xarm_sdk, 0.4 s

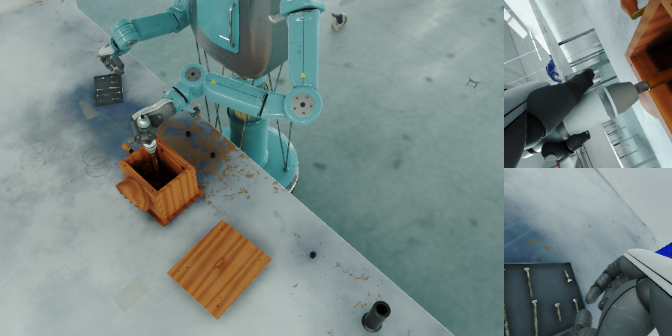R 370 -291 36, 0 2 -100, 19 -98 -2, 3, tips 18 34 106, 18 60 107, 7 43 74. L 557 231 230, 68 64 -37, -70 71 -7, 0, tips 64 -96 78, 21 -30 75, 5 -29 62. Base. Camera 800 882 1042, -40 -43 -80, -74 67 1
right.set_servo_cartesian([370.4, -290.7, 35.8, -178.8, -0.3, 10.7])
right.set_gripper_position(29)
right.move_thumb(17.9, 33.6, 106.3)
right.move_index(18.1, 60.5, 107.5)
right.move_middle(6.6, 43.4, 74.1)
left.set_servo_cartesian([556.6, 231.4, 229.8, -168.6, 68.0, -124.5])
left.set_gripper_position(0)
left.move_thumb(64.0, -96.4, 78.2)
left.move_index(21.1, -29.6, 74.9)
left.move_middle(4.6, -29.1, 62.1)
base.move(0.0, 0.0, 0.0)

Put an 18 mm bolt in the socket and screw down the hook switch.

right.set_servo_cartesian([370.2, -290.7, 35.8, -178.8, -0.4, 10.6])
right.set_gripper_position(30)
right.move_index(18.1, 60.4, 107.4)
right.move_middle(6.6, 43.3, 74.1)
left.set_servo_cartesian([555.8, 231.3, 219.5, -168.6, 67.8, -124.5])
left.move_thumb(64.2, -95.5, 79.4)
left.move_index(21.8, -30.6, 66.8)
left.move_middle(4.8, -34.3, 58.0)
